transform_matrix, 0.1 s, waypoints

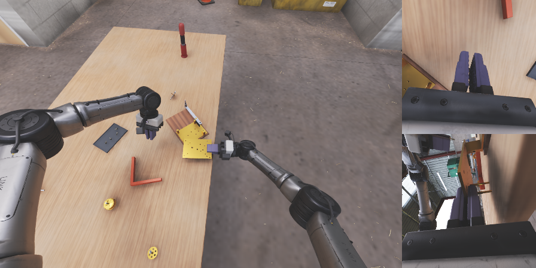R 537 15 39, -11 99 0, 1 1 -100, 3. L 532 275 112, -41 6 -91, 13 99 1, 6. Base. Head 8 60. Camera 226 10 711, 50 7 -87, 14 -99 0
right matrix: 0.994 0.009 -0.112 0.537 0.112 0.006 0.994 0.015 0.010 -1.000 0.005 0.039; gripper: 0.003
left matrix: -0.905 0.126 -0.406 0.532 0.111 0.992 0.060 0.275 0.410 0.010 -0.912 0.112; gripper: 0.006
base: 0.000 0.000 0.000
head: 0.145 1.045

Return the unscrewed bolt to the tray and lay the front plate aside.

right matrix: 0.995 0.000 -0.104 0.537 0.104 -0.002 0.995 0.016 -0.001 -1.000 -0.002 0.039; gripper: 0.000
left matrix: -0.629 0.675 -0.386 0.526 0.567 0.738 0.366 0.328 0.532 0.012 -0.847 0.112; gripper: 0.004
head: 0.136 1.044
